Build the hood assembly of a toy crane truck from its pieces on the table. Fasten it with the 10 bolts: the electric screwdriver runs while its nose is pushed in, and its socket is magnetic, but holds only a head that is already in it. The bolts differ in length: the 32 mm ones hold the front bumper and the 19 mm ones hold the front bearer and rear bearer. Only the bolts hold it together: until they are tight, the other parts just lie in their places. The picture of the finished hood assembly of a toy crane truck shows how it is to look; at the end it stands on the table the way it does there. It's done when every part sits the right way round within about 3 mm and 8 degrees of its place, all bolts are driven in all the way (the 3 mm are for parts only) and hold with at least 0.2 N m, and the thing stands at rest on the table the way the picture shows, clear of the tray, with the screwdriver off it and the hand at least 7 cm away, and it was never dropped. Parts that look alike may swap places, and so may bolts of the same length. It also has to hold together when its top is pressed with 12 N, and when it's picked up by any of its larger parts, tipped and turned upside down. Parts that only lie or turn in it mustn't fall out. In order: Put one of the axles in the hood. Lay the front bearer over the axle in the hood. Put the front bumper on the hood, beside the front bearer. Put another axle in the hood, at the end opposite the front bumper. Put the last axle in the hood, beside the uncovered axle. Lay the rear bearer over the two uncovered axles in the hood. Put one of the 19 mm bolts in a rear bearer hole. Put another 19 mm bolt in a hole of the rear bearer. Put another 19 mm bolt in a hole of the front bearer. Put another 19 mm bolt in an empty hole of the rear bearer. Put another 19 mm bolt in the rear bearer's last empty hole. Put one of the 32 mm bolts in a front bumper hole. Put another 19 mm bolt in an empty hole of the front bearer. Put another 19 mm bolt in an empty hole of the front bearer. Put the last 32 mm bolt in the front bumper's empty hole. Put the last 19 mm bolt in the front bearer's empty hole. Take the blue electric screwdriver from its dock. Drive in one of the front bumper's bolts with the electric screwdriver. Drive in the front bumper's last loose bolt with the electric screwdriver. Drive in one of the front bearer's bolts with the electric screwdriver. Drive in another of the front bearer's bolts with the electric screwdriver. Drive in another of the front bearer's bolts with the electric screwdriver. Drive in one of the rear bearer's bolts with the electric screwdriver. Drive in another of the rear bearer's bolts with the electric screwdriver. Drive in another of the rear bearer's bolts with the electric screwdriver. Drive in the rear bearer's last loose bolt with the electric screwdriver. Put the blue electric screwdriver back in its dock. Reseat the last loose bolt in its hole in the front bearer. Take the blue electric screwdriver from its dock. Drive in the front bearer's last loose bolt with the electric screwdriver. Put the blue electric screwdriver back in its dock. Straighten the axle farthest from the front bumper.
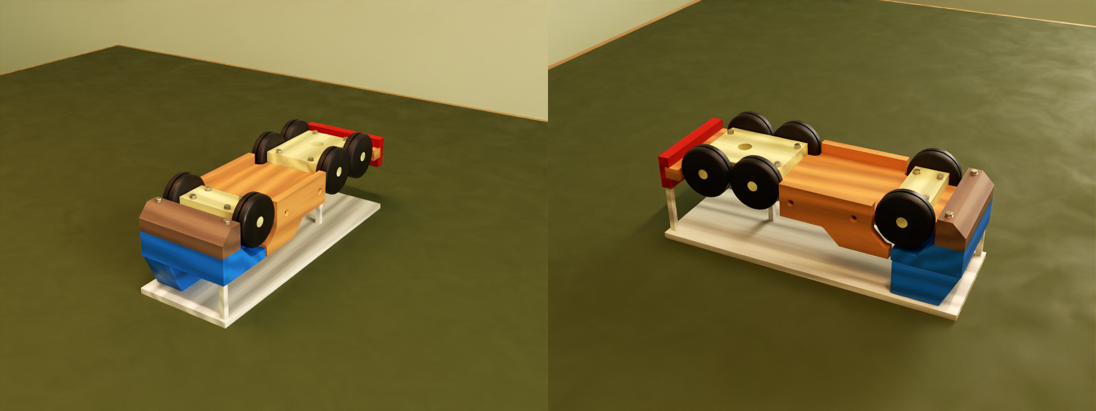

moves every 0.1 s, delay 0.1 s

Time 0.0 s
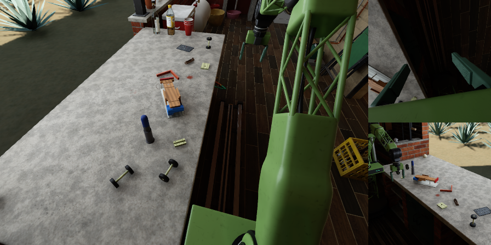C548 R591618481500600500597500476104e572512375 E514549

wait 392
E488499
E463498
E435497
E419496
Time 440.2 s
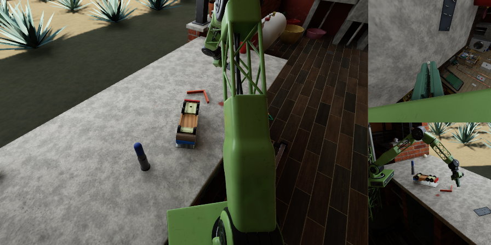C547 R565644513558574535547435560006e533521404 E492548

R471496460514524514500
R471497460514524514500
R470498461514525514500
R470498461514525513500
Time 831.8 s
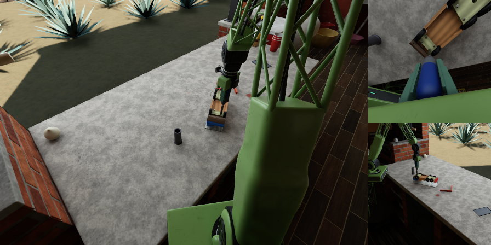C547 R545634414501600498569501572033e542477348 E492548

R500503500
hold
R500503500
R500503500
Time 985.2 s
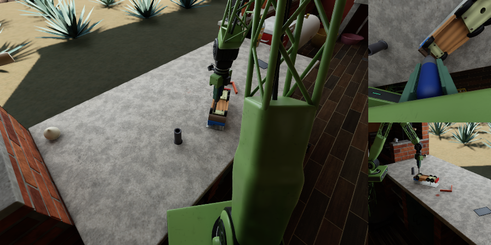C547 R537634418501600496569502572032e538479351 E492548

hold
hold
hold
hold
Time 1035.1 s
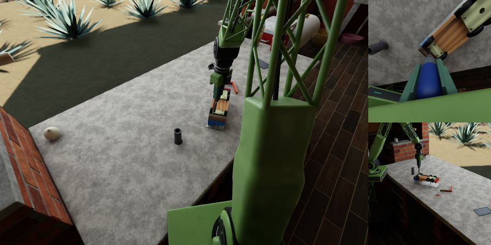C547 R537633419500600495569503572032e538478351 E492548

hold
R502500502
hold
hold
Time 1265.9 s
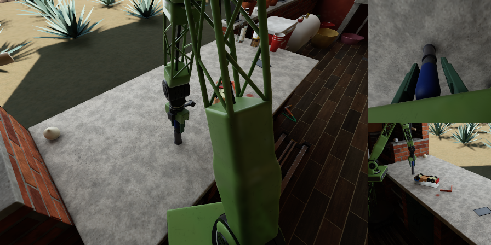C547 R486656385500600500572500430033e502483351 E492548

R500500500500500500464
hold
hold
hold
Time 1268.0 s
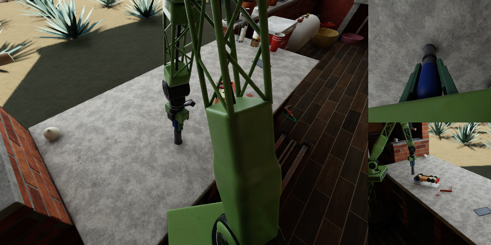C547 R486654385500600499571500430033e503482349 E492548

R500473499
R500468500
R501463500
R501461501501500500500
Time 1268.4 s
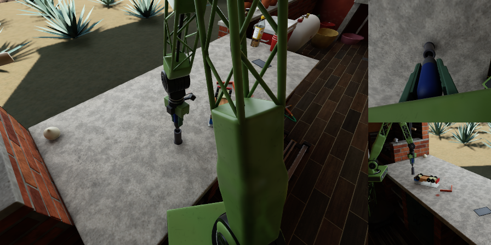C547 R487641384500600500572500430033e509475336 E492548

R505462504502500500500
R512464508502500501500
R521470515502501501500
R530477521
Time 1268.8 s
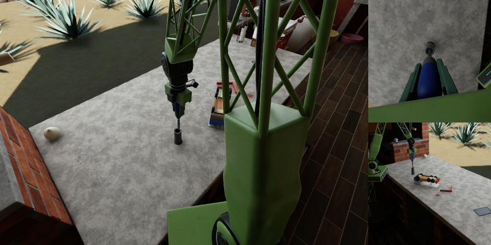C547 R492625388499600503571503430033e518468323 E492548

R537485526501501500500
R542491528
R543494529
R543497529
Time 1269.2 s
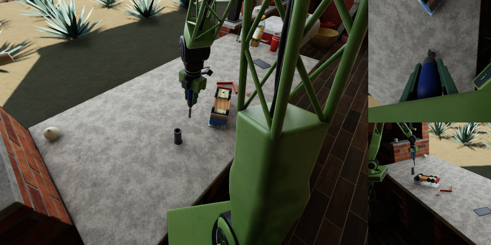C547 R507620399498600503571504429033e527468326 E492548

R544498529500500498500
R545500528
R543502528
R541505526499499499500
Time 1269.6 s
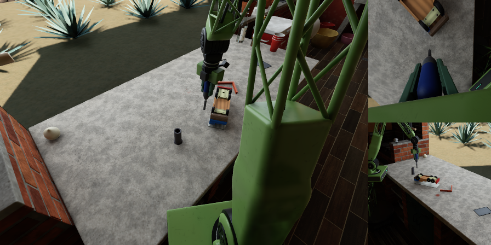C547 R526620411499600503570503429033e535471334 E492548

R534508522
R526510517499499499500
R516512510498499499500
R507513505
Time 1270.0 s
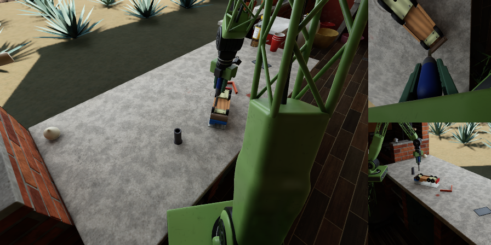C547 R540624420500600500572500430033e540475343 E492548

R502511502
R500506500
R500503500
hold
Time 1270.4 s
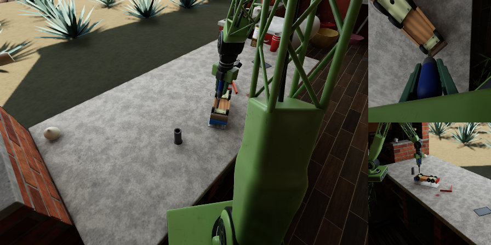C547 R540628421500600500572500430033e540476346 E492548

hold
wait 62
R500500501
R499501501
R499501501
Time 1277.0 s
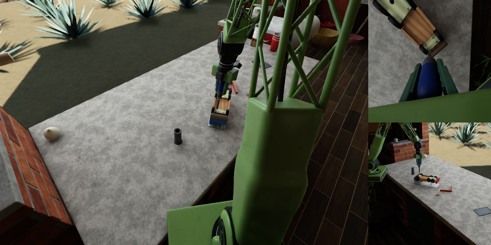C547 R540629421500600500572500430033e540476347 E492548

hold
R500500501
R500501500
hold
hold
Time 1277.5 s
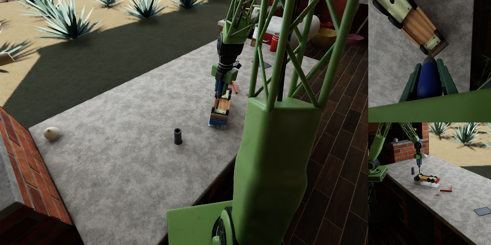C547 R540629421500600500572500430033e540477347 E492548

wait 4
R500500500
R500502500
R500503500
R500503500
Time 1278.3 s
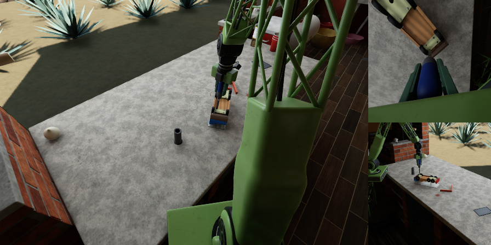C547 R540630421500600500572500430033e540477348 E492548

R500502500
R500502500
R500503500
R500503500
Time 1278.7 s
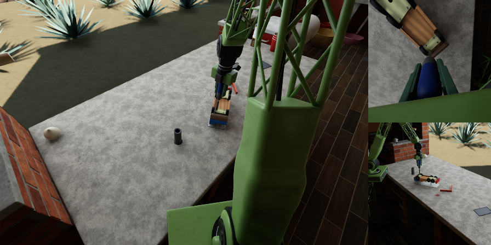C547 R540632421500600500572500430033e540478349 E492548

R500503500
R500502500
R500502500
R500501500
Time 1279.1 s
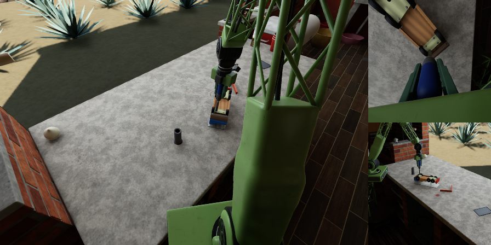C547 R540633421501600499572499430033e540478350 E492548

R500502500
R500503500500500501500
hold
R499503500
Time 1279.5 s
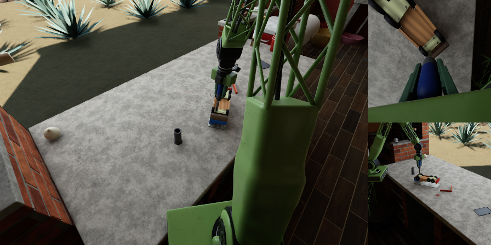C547 R540633421500600499572499430033e540478351 E492548

R499503500
hold
R499504500
hold
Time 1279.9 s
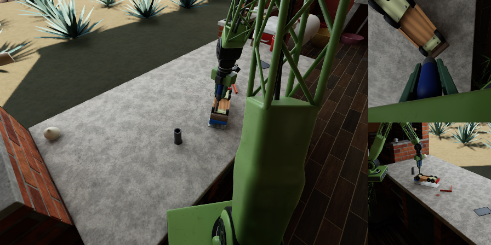C547 R540634421500600499572499430033e540479351 E492548

hold
R500503500
hold
R499504500
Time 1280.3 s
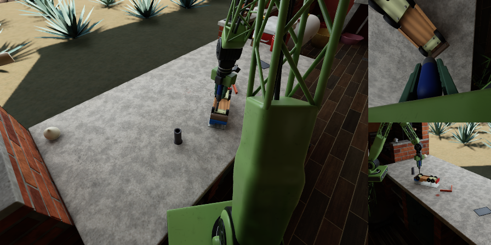C547 R540634421500600499572499430033e540479351 E492548

R499504500
hold
hold
R499504501
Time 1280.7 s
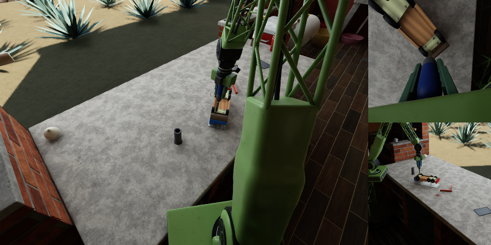C547 R540634421500600499572499430033e540479352 E492548

hold
R499504500
R500504500
hold
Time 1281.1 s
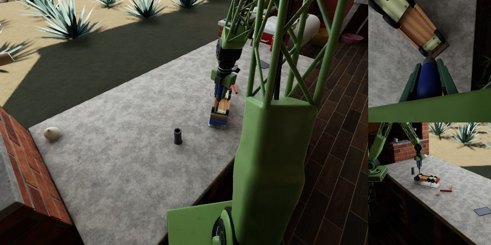C547 R540635421500600499572499430033e540479352 E492548

hold
R499504500
hold
hold
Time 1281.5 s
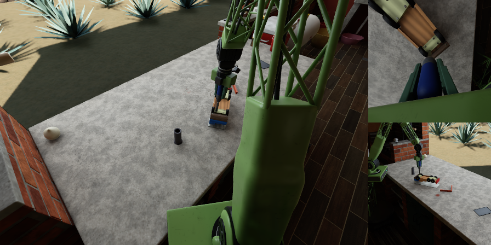C547 R540635421500600499572499430033e540479352 E492548

R499505501
hold
hold
hold
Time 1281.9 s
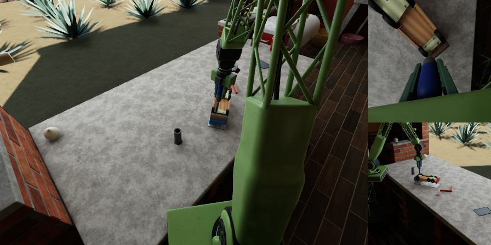C547 R540635421500600499572499430033e540479352 E492548

hold
hold
R499505500
hold
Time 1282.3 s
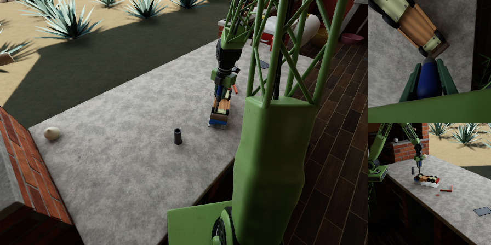C547 R540635421501600499572499430033e540479352 E492548

hold
hold
R500505500
hold
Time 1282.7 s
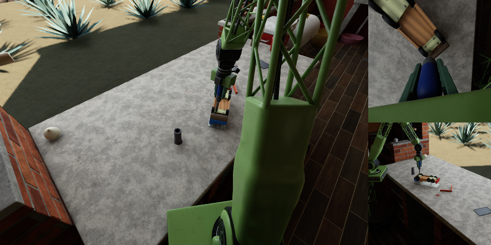C547 R540635421500600499572499430033e540479352 E492548

hold
R499505501
hold
hold
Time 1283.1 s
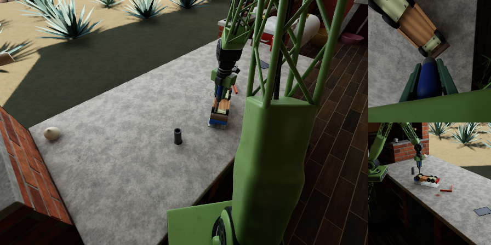C547 R540635421500600499572499430033e540479353 E492548

R499505500
hold
hold
hold
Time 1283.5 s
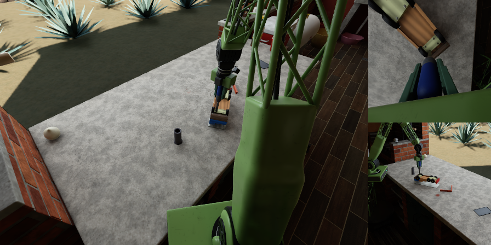C547 R540635421501600499572499430033e540479353 E492548

hold
hold
R500505500
hold
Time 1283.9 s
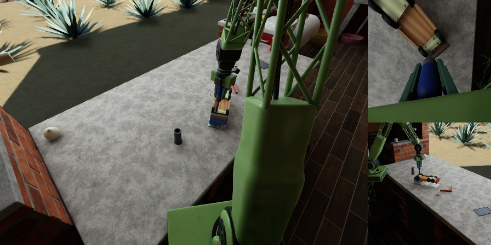C547 R540636421500600499572499430033e540479353 E492548

hold
R499505501
hold
hold
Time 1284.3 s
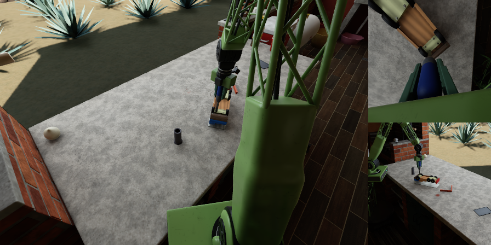C547 R540636421500600499572499430033e540479353 E492548

hold
hold
hold
hold
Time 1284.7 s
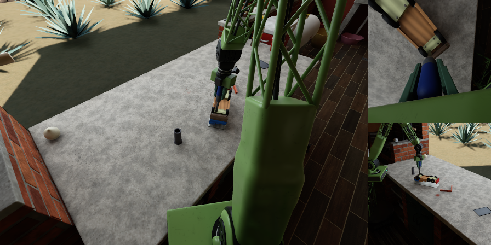C547 R540636421500600499572499431033e540479353 E492548

hold
hold
hold
hold
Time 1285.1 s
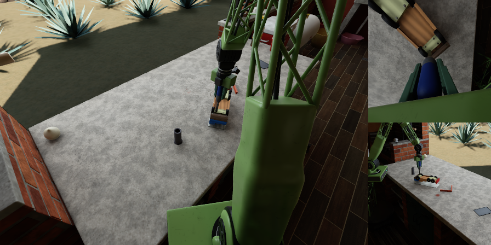C547 R540636421500600499572499430033e540479353 E492548

hold
hold
hold
hold
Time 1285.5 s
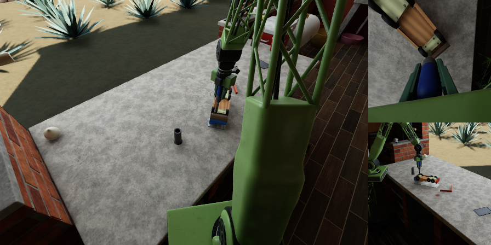C547 R540636421500600499572499430033e540479353 E492548

hold
hold
hold
hold
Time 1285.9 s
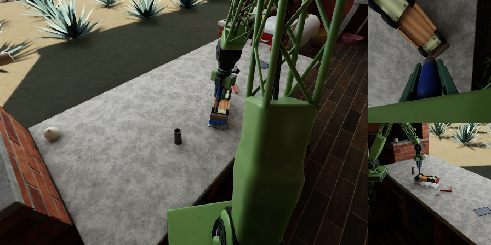C547 R540636421500600499572499430033e540479353 E492548

hold
hold
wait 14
R498504501500500499500
R497504503498500498500
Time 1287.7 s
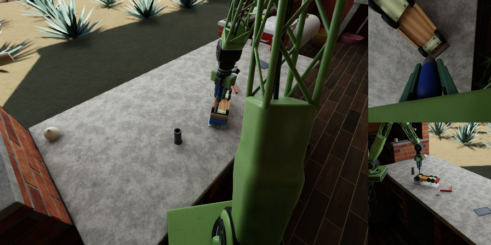C547 R540636421502600498572497430033e540479353 E492548

R496503504496500496500
R495503505494500495500
R494503506494500494500
R494504506494500494500
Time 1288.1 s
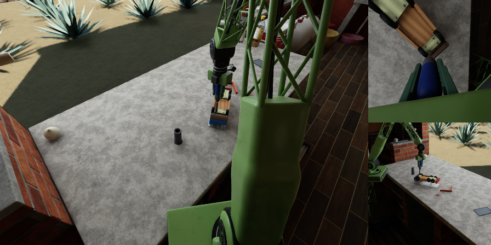C547 R538635423510599490571486431033e536482358 E492548

R494504506494500494500
R494503506494500494500
R494504506494500494500
R494503506495500494500
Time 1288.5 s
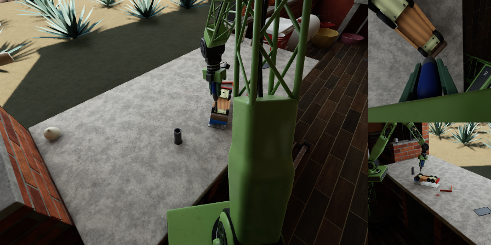C547 R535636426522595478568469433033e530487364 E492548

R495500505496500496500
R496496504498499499500
R496490504
R496485504
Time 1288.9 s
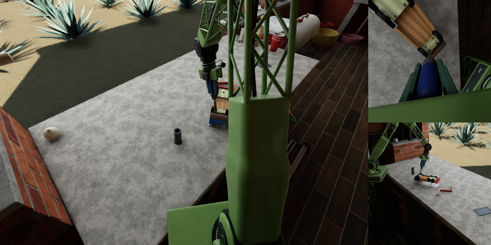C547 R533633428524594476568466435033e528488366 E492548

R497487503
hold
hold
hold
